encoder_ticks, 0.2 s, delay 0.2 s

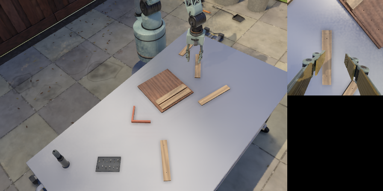R joints 79 26 126 -2 28 50, 134 -579 111, -2 -1 -100, -80 60 1, 64. Torso joints 10. Base. Camera -580 -1758 1404, 15 61 -78, 93 -36 -10
2948,2342,3482,2022,2362,2618,64,10,0,0,2048

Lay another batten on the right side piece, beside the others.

2883,2330,3508,2059,2352,2576,64,10,0,0,2048
